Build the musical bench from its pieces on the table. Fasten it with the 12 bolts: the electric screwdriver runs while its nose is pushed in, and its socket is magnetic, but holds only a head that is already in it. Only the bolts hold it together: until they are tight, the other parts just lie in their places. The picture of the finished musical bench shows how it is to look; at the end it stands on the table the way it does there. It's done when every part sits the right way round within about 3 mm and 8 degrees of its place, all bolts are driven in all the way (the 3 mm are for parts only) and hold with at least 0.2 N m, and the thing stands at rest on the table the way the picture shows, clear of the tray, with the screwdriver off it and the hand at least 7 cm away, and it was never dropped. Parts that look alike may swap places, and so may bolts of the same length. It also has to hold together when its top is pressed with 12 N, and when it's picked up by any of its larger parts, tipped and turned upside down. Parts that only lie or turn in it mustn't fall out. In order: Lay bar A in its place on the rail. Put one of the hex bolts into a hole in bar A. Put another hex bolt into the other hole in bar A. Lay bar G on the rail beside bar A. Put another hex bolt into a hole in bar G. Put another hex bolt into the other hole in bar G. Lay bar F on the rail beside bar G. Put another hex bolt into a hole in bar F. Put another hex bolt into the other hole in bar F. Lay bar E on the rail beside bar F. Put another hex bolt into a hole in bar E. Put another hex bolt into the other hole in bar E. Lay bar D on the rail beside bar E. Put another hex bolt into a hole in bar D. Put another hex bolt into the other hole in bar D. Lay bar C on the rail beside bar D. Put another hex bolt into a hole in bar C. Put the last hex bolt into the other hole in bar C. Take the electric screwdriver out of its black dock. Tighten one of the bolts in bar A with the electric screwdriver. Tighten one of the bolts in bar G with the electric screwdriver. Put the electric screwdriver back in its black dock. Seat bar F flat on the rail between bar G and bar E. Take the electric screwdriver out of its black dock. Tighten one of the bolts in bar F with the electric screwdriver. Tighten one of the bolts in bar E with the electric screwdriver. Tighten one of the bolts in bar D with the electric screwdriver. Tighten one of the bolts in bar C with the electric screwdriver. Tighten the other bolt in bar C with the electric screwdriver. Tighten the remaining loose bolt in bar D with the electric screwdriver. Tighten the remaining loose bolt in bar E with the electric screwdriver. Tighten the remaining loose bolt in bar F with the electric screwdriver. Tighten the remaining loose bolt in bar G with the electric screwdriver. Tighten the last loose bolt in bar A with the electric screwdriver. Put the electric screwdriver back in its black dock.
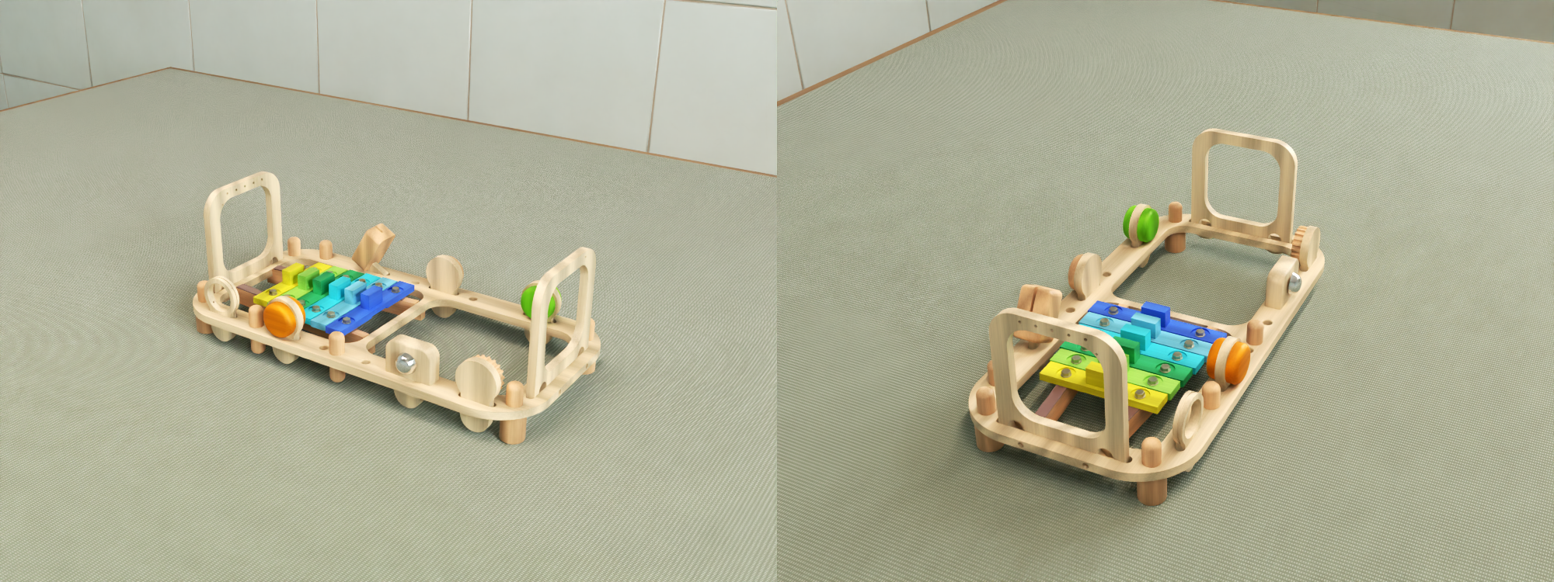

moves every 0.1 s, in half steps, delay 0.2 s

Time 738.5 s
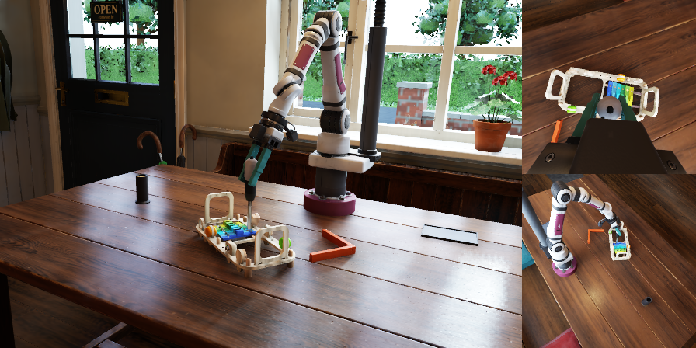C514 R486574525462589474443500582035

R505502503
R505502503
R505502503
R503502504
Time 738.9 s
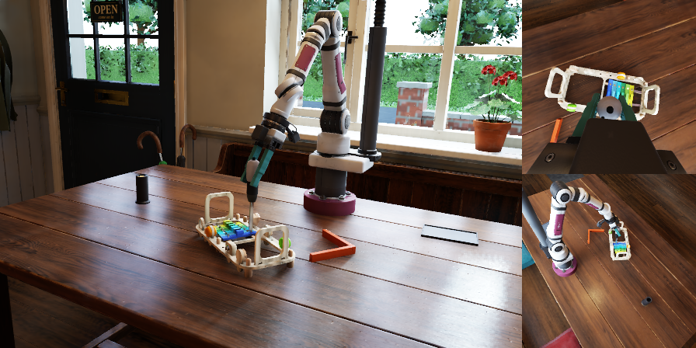C514 R488575526462589474443500582035

hold
R500502502
R502504502
R502504500
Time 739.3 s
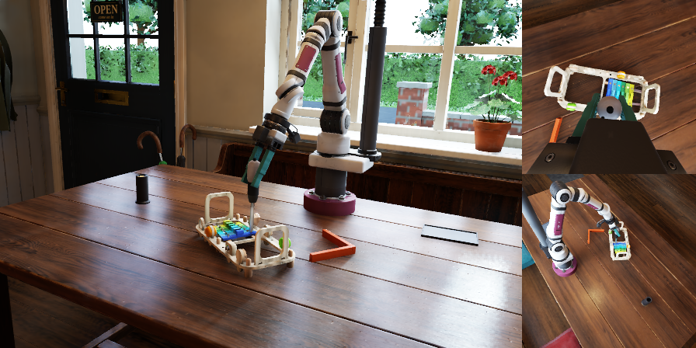C514 R488575526462589474443500582035

R500506500
R500508500
hold
hold
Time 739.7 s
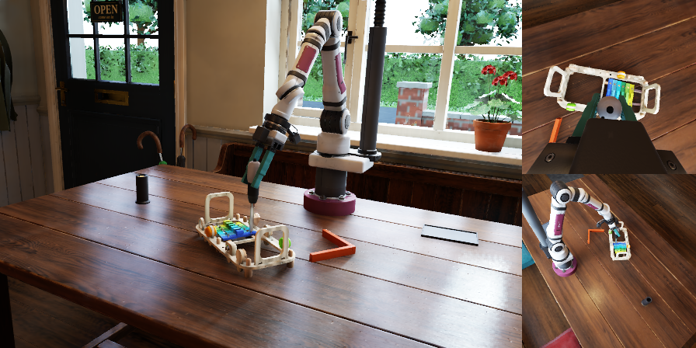C514 R488575526462589474443500582035

R500506502
R500508502
hold
hold
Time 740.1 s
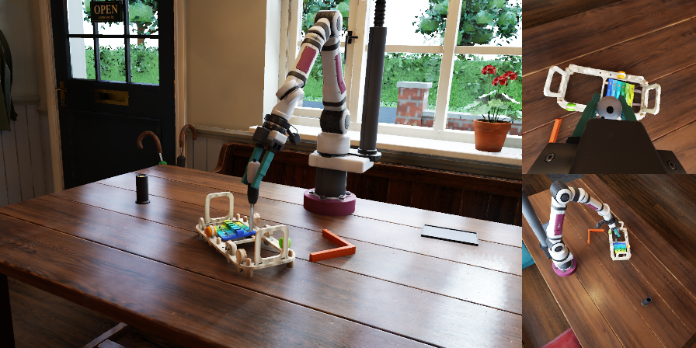C514 R488576526462589474443500582035

hold
hold
hold
hold
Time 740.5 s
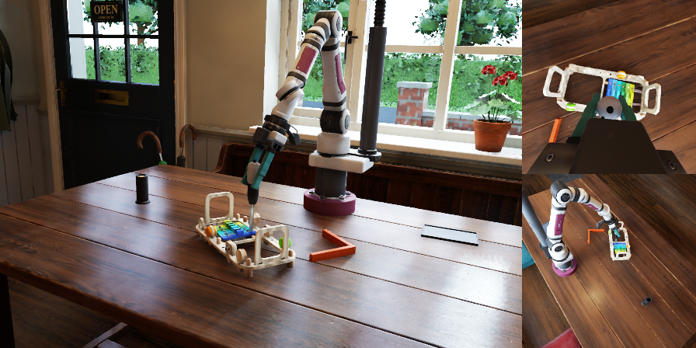C514 R488576526462589474443500582035

hold
hold
hold
hold
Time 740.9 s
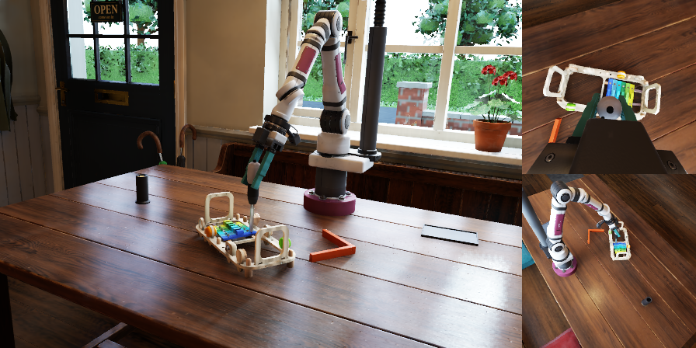C514 R488576526462589474443500582035

hold
R500506500
hold
R500508500
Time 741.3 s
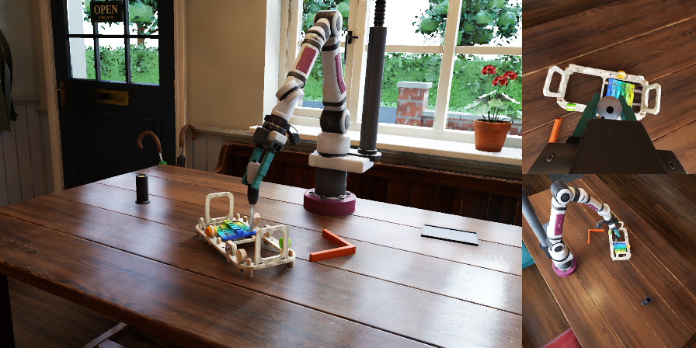C514 R488576526462589474443500582035

hold
R500506500
hold
R500506500
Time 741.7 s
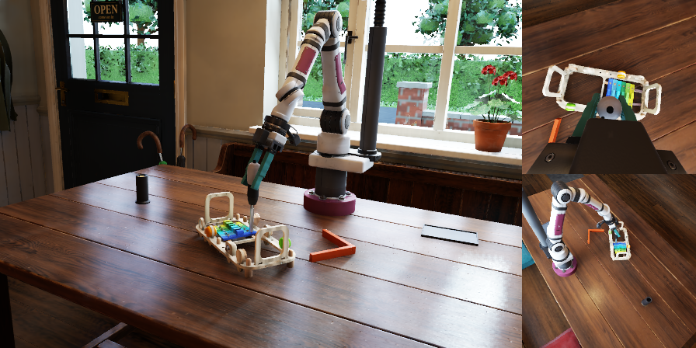C514 R488576526462589474443500582035

R500508500
hold
hold
hold
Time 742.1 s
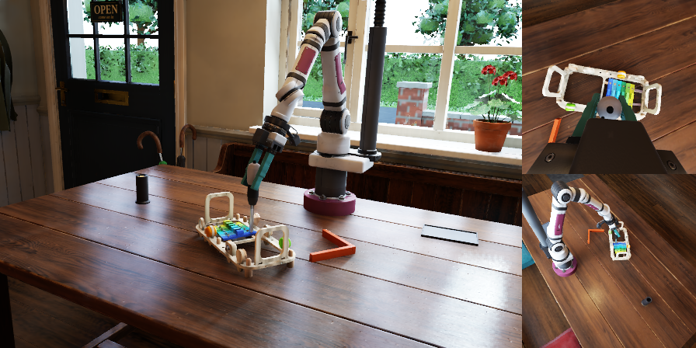C514 R488577526462589474443500582035

hold
R500508500
hold
R500506500
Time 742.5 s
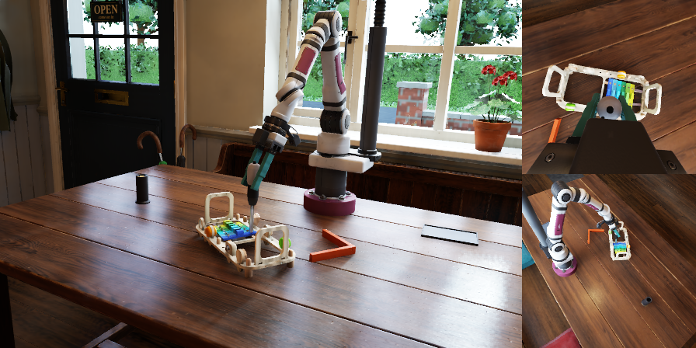C514 R488577526462589474443500582035

hold
hold
hold
hold
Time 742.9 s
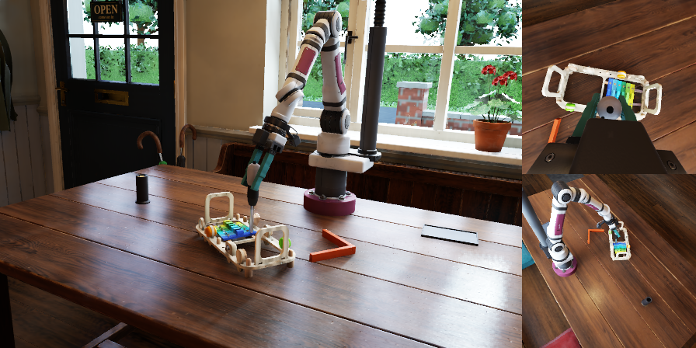C514 R488577526462589474443500582035

hold
hold
hold
R500506500
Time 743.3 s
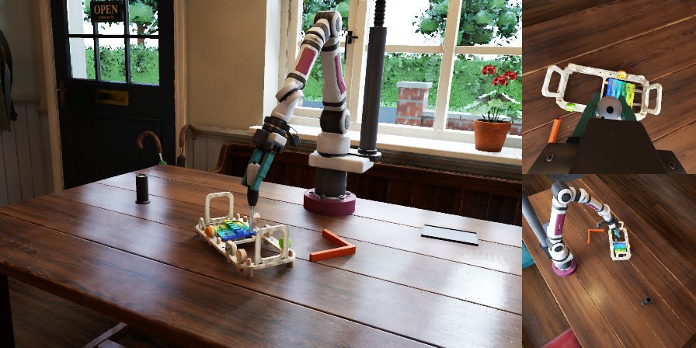C514 R488577526462589474443500582035

R500508500
hold
hold
hold
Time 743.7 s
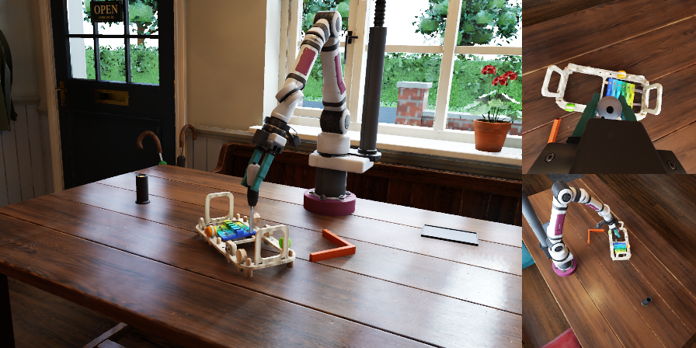C514 R488577526462589474443500582035

R500506500
R500508500
hold
hold
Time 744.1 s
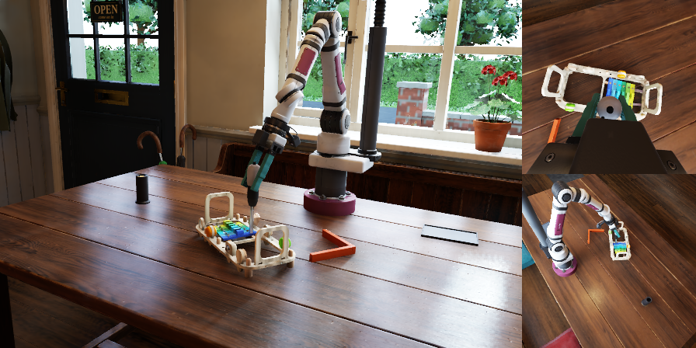C514 R488578526462589474443500582035

hold
R500508502
hold
hold
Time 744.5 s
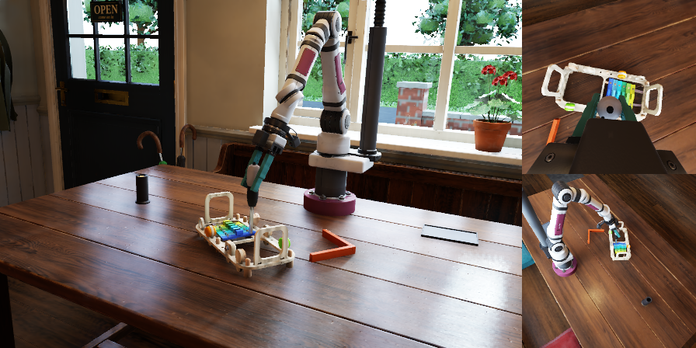C514 R488578526462589474443499582035

hold
hold
hold
hold
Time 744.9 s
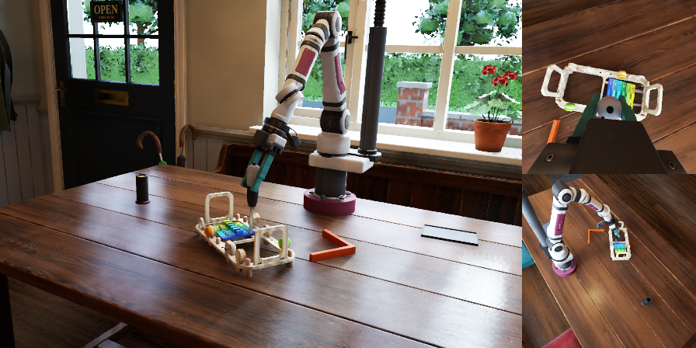C514 R488578526462589474443500582035

hold
hold
hold
hold
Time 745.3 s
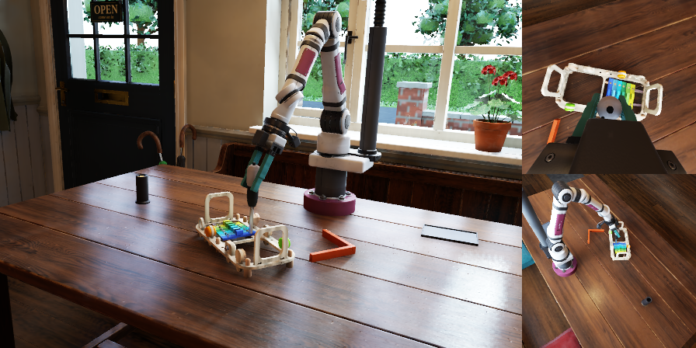C514 R488578526462589474443500582035

hold
hold
hold
hold
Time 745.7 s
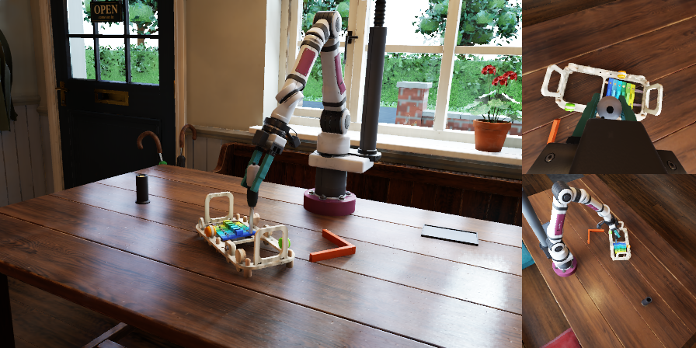C514 R488578526462589474443500582035

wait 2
R502504500
R502500500
R502500500
R504502497502502500500
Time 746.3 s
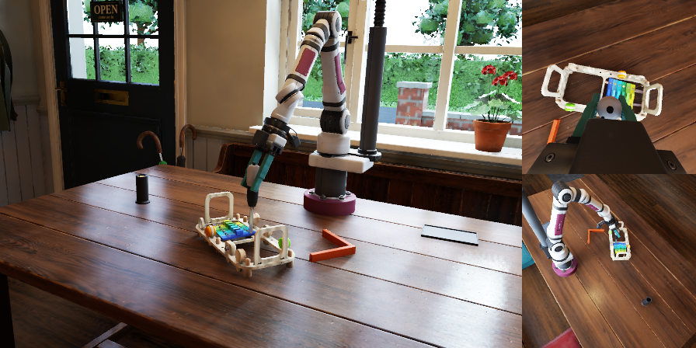C514 R488577526462589474443499582035

R505502495505500503500
R508502490505500505500
R510502488507500507500
R514504485510500508500
